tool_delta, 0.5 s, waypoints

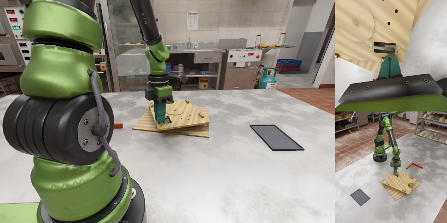R -30 256 493, 0 100 0, 50 0 -87, 6. Camera 314, -1 43 90, 100 1 0

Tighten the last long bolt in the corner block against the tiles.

R498503498500500587499
